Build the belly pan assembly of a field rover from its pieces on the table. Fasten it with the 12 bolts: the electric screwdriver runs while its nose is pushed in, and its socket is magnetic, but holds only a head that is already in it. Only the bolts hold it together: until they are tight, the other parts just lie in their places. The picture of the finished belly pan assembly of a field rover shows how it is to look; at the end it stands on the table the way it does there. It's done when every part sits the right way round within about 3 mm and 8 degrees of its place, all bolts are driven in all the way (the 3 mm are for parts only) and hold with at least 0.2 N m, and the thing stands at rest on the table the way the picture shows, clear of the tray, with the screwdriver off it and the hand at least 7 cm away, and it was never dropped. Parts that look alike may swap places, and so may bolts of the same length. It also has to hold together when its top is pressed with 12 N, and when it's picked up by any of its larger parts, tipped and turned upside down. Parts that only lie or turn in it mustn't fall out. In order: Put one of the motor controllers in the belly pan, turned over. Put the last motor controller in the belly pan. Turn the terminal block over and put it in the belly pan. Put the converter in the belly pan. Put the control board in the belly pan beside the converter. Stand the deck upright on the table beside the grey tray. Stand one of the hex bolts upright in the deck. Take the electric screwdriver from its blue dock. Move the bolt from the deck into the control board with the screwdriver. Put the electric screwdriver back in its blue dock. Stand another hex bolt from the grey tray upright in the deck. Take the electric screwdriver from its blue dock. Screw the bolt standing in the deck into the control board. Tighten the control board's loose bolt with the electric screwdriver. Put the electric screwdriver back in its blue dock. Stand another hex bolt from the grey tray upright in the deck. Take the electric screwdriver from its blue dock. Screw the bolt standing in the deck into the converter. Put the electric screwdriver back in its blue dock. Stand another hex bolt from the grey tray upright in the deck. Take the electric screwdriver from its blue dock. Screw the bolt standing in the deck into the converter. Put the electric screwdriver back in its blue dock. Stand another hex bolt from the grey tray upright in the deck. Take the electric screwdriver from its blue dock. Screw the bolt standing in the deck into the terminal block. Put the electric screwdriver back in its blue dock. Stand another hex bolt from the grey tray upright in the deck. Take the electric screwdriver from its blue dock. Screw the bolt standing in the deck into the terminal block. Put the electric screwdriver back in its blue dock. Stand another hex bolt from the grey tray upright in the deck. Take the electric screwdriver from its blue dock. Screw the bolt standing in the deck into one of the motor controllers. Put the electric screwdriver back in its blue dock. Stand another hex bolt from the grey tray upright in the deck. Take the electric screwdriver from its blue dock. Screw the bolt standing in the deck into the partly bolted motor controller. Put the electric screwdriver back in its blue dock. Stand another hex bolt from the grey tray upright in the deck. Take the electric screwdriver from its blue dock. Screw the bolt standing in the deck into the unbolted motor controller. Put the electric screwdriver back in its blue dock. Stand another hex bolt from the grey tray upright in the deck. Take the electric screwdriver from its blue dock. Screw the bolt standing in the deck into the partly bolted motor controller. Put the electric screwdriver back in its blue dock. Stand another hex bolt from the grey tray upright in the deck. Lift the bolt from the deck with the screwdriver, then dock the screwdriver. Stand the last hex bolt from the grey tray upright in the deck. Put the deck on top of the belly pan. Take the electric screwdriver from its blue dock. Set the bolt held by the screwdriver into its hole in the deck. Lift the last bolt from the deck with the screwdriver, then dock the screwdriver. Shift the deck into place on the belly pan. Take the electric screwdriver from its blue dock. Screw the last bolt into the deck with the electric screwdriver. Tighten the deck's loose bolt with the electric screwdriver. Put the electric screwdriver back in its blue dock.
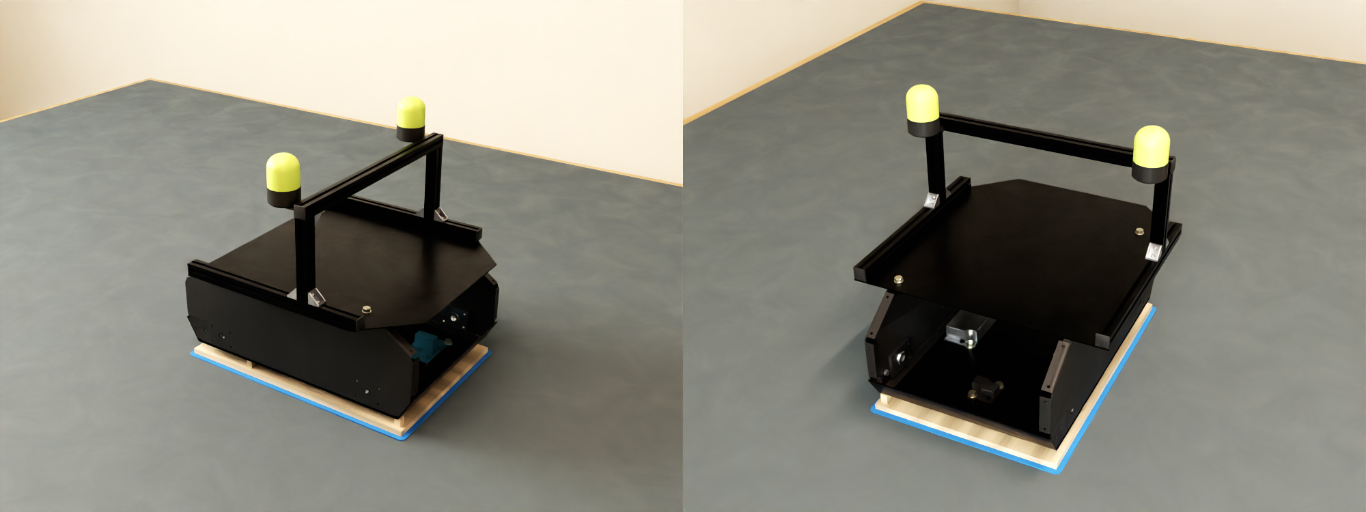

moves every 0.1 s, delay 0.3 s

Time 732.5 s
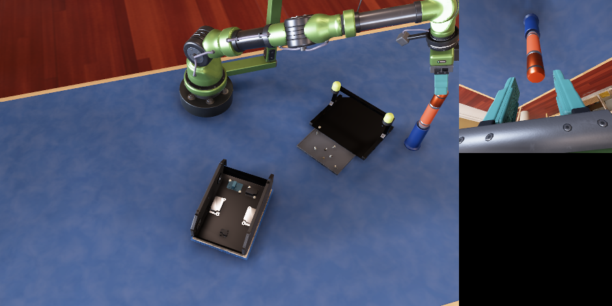C555 R634707447532594490529500596051e543679465

R510535497
R507530498
R503523499
R501515500
R500508500
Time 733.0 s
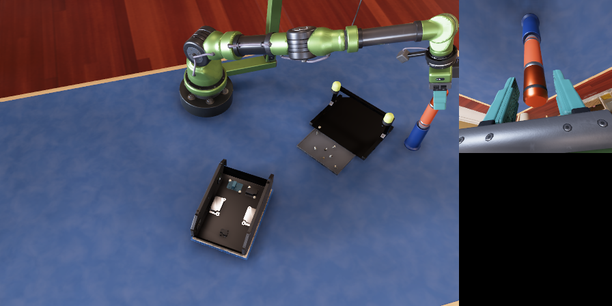C555 R638722446532594490529500596051e544686461

hold
hold
R500499499500500500460
R500500499500500500460
R500500500500500500460
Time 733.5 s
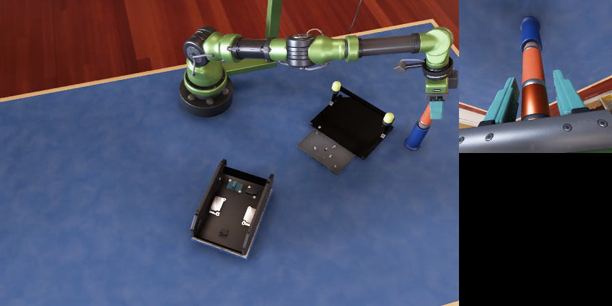C555 R639730446532594490529500596051e544688458

R500500500500500500460
R500500500500500500466
hold
hold
hold
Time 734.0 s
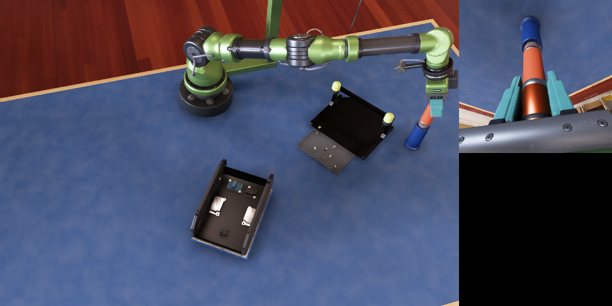C555 R639730446532594490529500596034e544688458

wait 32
R500497500
R500494500
R500488500500500499500
R500482500
R498477501499500498500
R495475502498500496500
R494472502498500495500
R494470502499500495500e487485493
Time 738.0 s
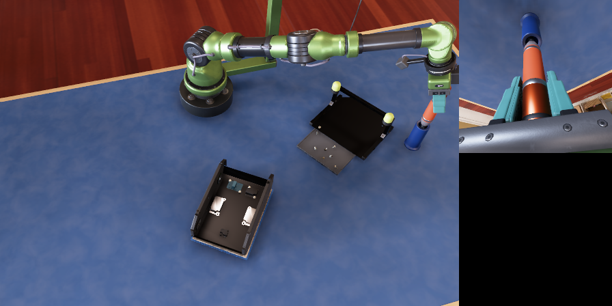C555 R639724446533594490529500596034e544687460

R493467502
R492465501500500498500
R487464503
R478465504500501500500
R469467505500501501500
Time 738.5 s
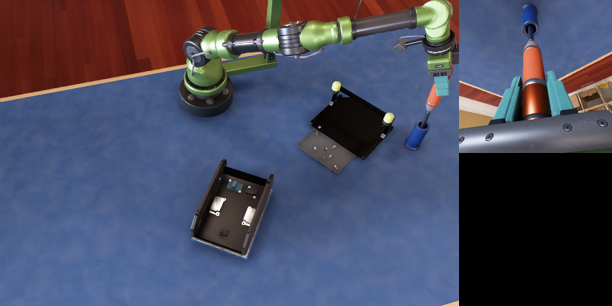C555 R635708447540591488529500596034e538678458

R463471506500501501500e468476489
R458478507500501502500
R455485507501501502500
R453493507501501502500
R452500508501501502500e453483489
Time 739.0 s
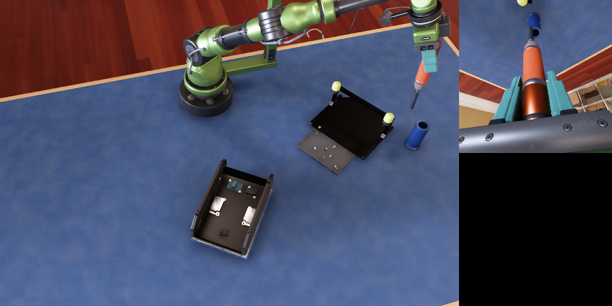C555 R620691450540591487530500595034e526666456

R452506508501501502500
R452510507501501502500
R453516507501501502500e456496491
R455520507501501502500
R458525506501501502500
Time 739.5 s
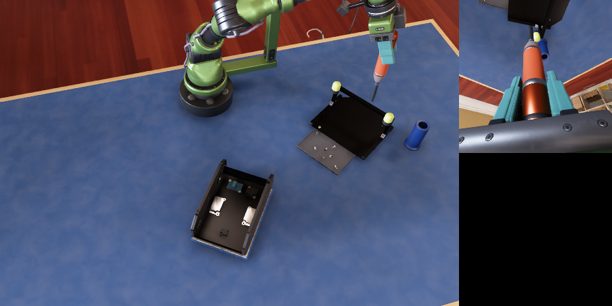C555 R594690454537592487532500595034e501656450

R460530506501501502500
R464534506e470513486
R468537506501501501500
R473536504
R478533503
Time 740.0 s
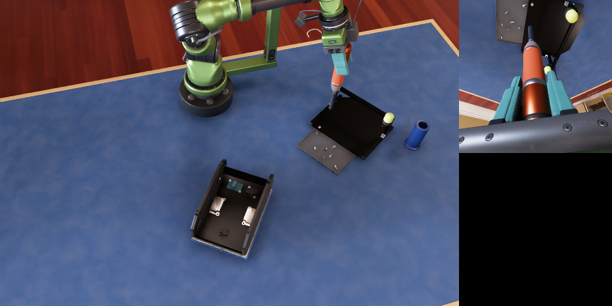C555 R571704457534593487534501594034e478656445

R486525503500500501500
R493517502
R497508501
R499502501
hold
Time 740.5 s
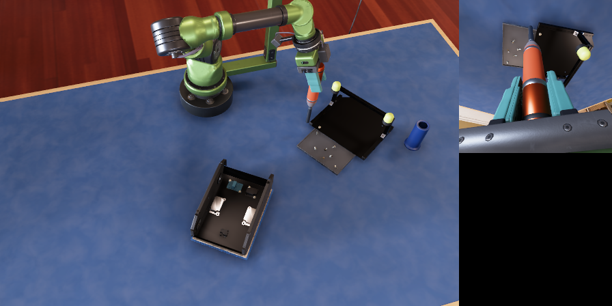C555 R559721459533593487534501594034e468662440

hold
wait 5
R503500500
R510502502e512500497
R516504503
R519505503
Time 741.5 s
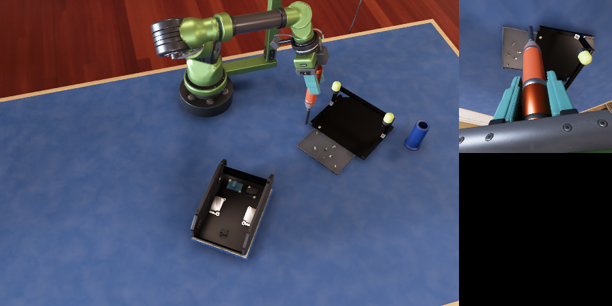C555 R559723460533594487534501594034e467663440

R520506502
R518506501
R512506501
R505503500
R501501500
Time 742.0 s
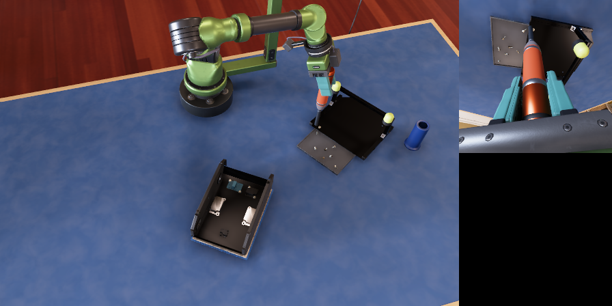C555 R568726461533594487534501594034e477661439

R500500500
hold
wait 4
R500500500
R500501500
R500502500
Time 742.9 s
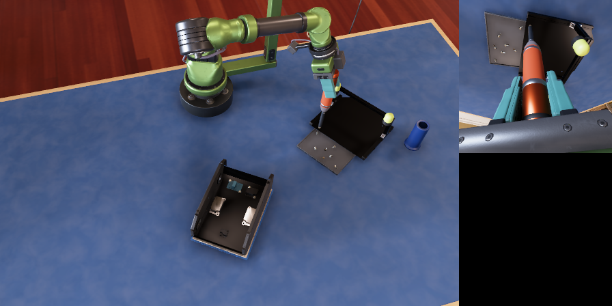C555 R571728461533594487534501594034e481661439

R500502500
R500502500
R500503500
R500504500
R500504500
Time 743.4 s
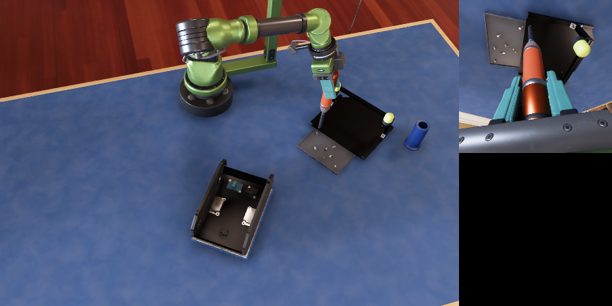C555 R571729461533594487534501594034e481662439

R500504500
R499504499
R500503499
R501503500
hold
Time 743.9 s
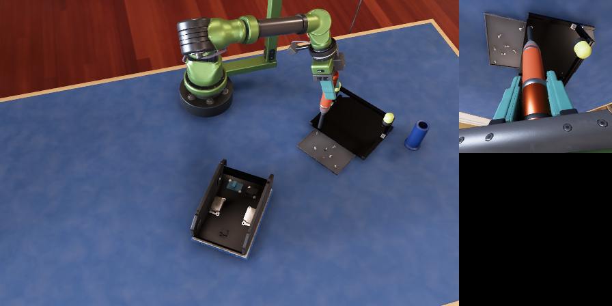C555 R571729461532594487534501594034e481661439

R500503500
R499502500
R498502500
hold
R498502499
